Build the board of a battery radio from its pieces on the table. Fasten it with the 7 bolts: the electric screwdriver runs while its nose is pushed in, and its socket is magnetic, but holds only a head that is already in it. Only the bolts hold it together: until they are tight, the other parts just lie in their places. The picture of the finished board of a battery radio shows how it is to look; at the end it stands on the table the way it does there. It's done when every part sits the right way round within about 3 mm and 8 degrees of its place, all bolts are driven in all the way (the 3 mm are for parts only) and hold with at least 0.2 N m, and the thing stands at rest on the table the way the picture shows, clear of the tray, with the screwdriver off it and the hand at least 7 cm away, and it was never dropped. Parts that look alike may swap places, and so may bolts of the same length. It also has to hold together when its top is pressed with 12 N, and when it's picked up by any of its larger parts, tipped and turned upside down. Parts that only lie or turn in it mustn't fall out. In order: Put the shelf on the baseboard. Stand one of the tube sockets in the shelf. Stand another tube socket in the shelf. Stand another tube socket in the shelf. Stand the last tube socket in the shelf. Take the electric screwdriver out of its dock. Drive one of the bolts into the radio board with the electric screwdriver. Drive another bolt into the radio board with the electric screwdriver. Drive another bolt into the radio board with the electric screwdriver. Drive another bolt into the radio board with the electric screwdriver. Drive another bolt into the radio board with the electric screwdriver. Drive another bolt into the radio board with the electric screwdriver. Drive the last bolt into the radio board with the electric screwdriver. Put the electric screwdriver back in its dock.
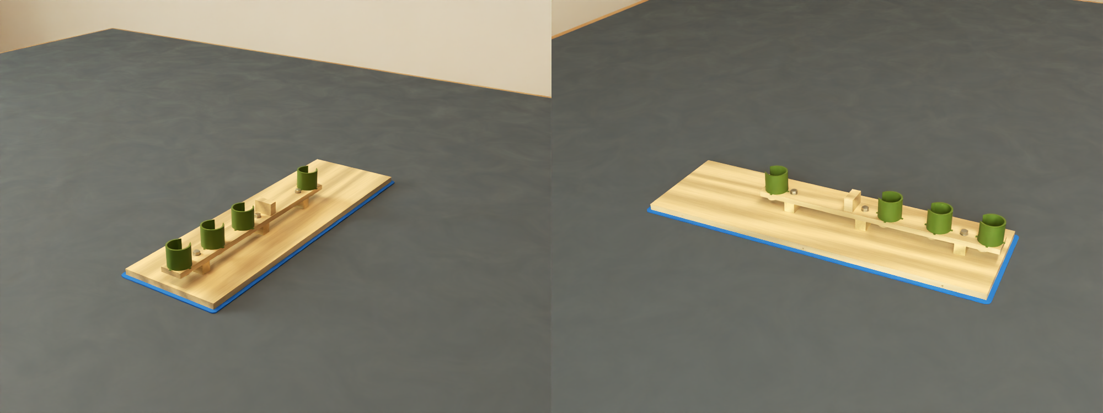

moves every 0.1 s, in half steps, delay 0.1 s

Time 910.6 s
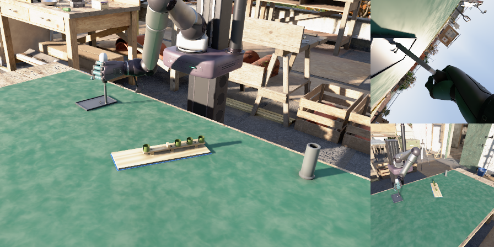C526 R409617596408503538462504408000t535565602i520539567m505537567r490532564l478531561e482536559

R516500526500504500500r499510492e490506503
R514498527500518500500
R514498527499534498500
R516498528499546498500t499503497
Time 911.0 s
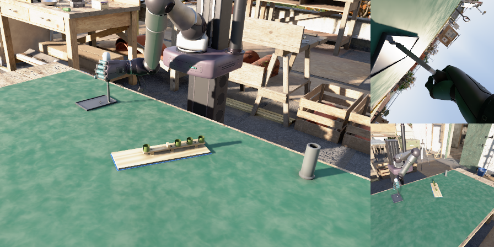C526 R411617600408503539461504408000t535565602i520539567m505537567r490532564l478531561e480537559

R520498526499550498500
R523500522499552498500i502507489m500508490l500508488
R523500522499554498500
R522500520499554498500t499502499r500510492
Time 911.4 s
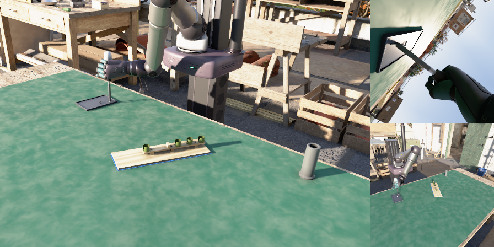C526 R414617605420502560440504420000t535566601i520539567m505537567r490532564l478531561e484531561

R524500519499554498500
R524500517499554498500
R523500515499550498500
R522500511497536499500i501508490
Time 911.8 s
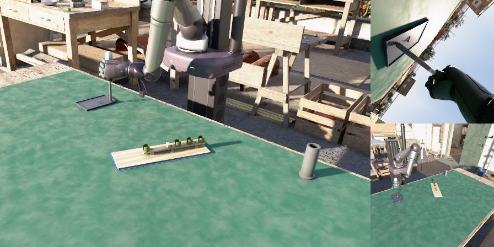C526 R419617608440502580420504440000t535566601i521538567m505537567r491532564l478531560e487527562

R518498509497522499500
R515498503
R512498501t499502499
hold
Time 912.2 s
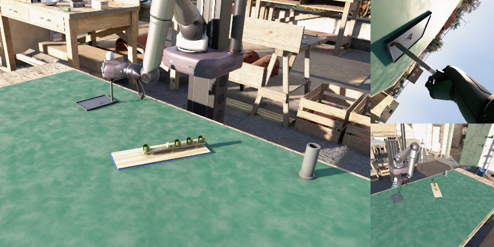C526 R422617610454503589411504454000t535566601i520539567m505537567r491532564l478531560e487525563

R505498502
R504498503
R504496503m501508489r499510492
R501494502
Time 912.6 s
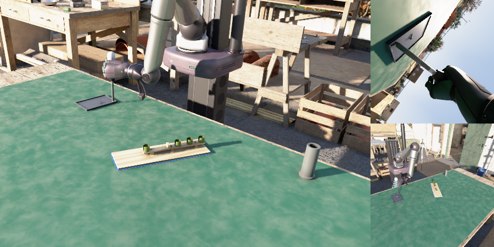C526 R423617610454503589411504454000t535565601i520539567m505537567r491532564l478531560e487525563

R499490503i500508489l501509489
R496484505496498497500
R491480509492496493500
R484488517482492487500m500508490r498510491
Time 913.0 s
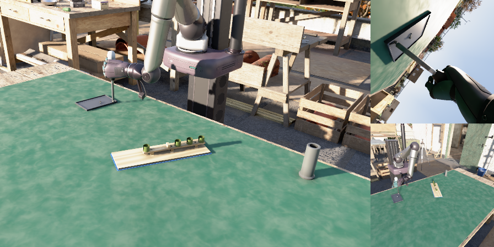C526 R423616610454503589411504454000t535565601i520539567m506537567r491532564l478531561e487524564

R474498524474490480500e477442559
R466514531466490473500
R464524534461492468500t499502500
R464530534458496466500i501507489m499508489
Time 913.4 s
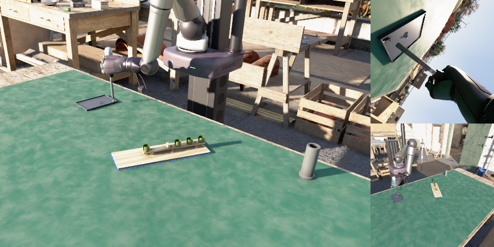C526 R420616612451516586414506450000t535565601i520539567m506537567r490532563l478531561e485516571

R466534534457498464500r499510492
R469538532458498463500
R472540528459498460500t499502498
R472542524463498458500i502507490
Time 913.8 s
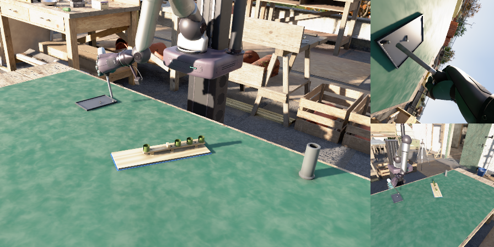C526 R414622617455543578416510446000t535565603i520539567m505537567r490532564l478531561e478508583

R471542517465498458500
R470542511470498455500t499503498
R469542505475496452500
R469540496481492451500r500510492
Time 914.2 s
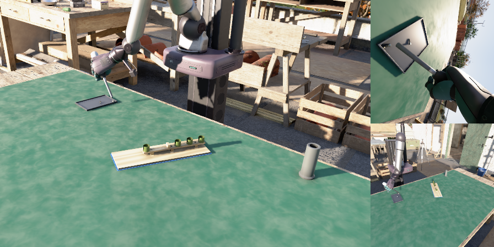C526 R410630619466565568420518443000t535565602i520539567m505537567r491532564l478531561e472504595

R468538490490488449500m500508490
R468534483499484451500
R470528477507480452500i501508490
R472520472516478456500
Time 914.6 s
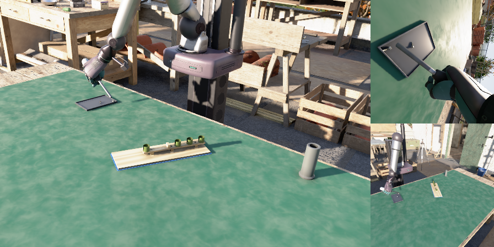C526 R405637618482576562430535438000t535565602i520539567m505537567r491532564l478531561e466506599

R475512468522476459500
R475504465530476467500
R479498464535476473500l500508488
R481494463541476479500r499510492
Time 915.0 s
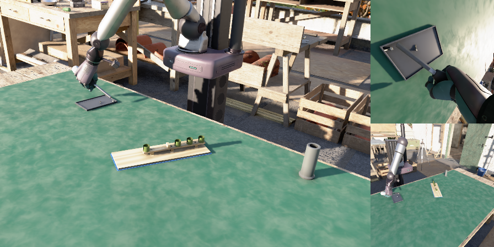C526 R401640614491572568448555435000t535565602i520539567m505537567r491532564l478531561e467515584

R485490463544478484500t499503498e555596388
R486488464545480490500
R490488467540482495500
R492496475530486498500i500508489
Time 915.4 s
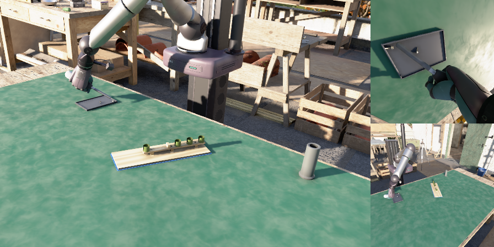C526 R398639609489557582462574444000t535565602i520539567m505537567r491532564l478531561e474528567

R496506484520490499500
Rm501508490
hold
hold
